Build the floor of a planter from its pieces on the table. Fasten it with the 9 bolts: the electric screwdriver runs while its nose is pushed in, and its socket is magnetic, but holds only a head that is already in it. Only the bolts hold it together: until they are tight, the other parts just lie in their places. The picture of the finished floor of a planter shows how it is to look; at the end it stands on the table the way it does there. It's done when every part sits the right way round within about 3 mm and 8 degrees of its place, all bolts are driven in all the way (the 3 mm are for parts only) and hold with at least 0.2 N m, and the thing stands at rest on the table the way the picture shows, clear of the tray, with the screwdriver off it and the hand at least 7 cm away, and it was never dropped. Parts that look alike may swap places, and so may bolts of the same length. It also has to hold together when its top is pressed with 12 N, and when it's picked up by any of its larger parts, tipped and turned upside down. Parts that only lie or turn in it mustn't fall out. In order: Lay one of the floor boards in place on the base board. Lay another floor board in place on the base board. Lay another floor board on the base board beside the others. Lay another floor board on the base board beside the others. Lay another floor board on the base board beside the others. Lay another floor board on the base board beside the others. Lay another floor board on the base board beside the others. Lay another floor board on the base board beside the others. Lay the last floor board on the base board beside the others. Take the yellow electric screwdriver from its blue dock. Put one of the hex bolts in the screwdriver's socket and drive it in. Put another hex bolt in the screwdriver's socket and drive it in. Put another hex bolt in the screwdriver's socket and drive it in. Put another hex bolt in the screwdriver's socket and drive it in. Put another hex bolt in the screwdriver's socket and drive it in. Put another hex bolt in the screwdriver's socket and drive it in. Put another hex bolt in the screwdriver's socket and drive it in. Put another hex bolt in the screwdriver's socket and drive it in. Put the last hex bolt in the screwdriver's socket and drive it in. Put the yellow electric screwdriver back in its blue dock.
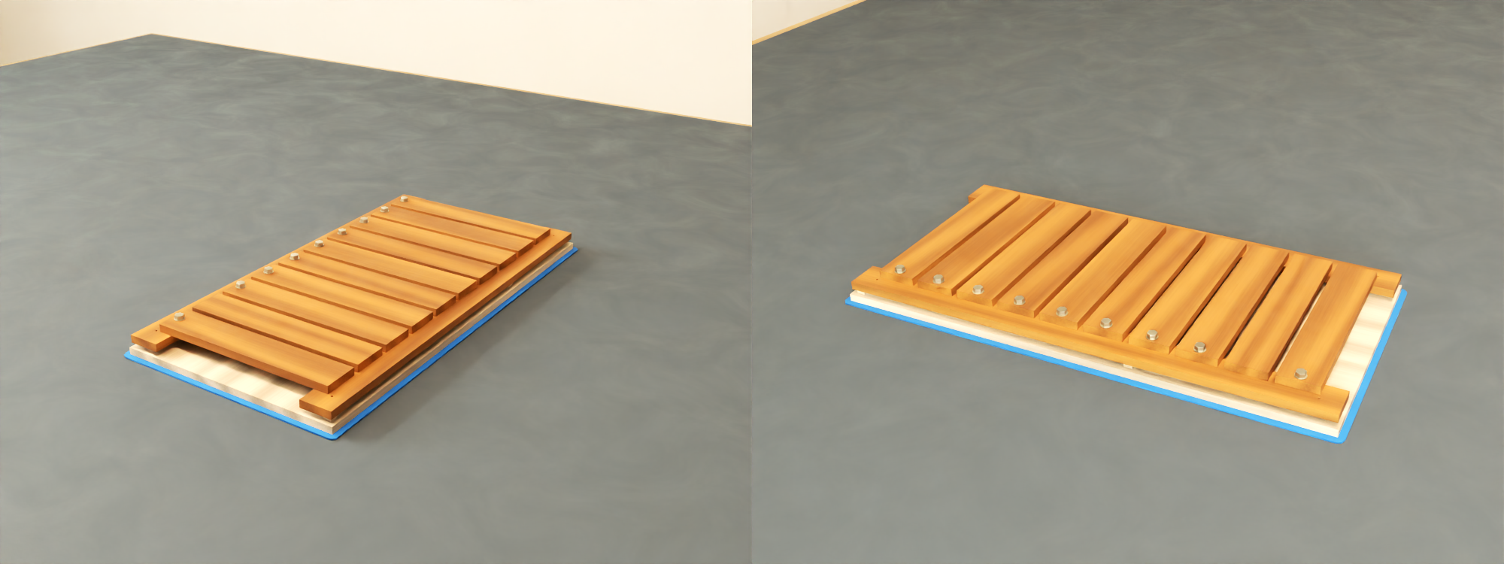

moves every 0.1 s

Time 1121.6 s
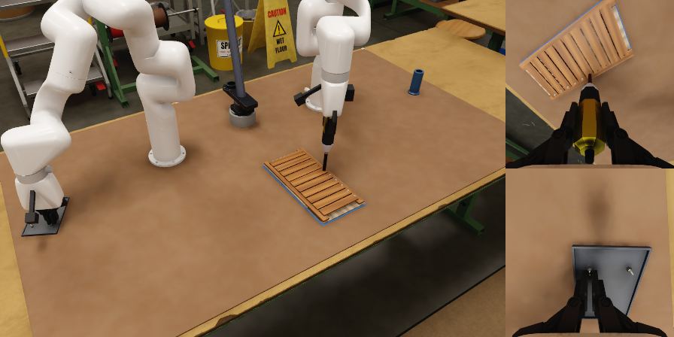C540 R351726455500600500401500488006e411595504 L550682507501600501498499600033e559589608

hold
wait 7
R500500500500500500495
hold
hold
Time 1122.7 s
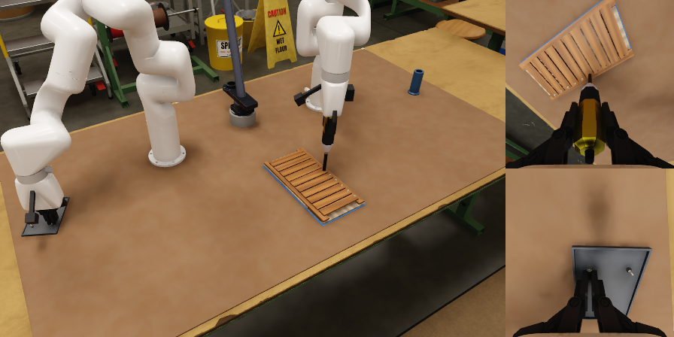C540 R351726455500600500401500487003e411595503 L550682507501600501498499600033e559589608

hold
hold
hold
hold
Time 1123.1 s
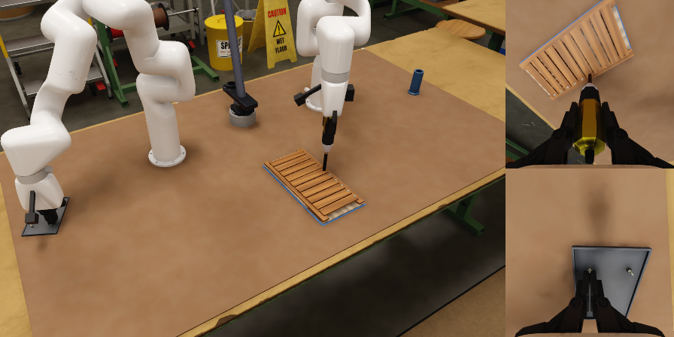C540 R351726455500600500401500487002e411595503 L550682507501600501498499600033e559589608

hold
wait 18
R500498500 L500503501
R500491500 L500500501
R500481500 L500497501
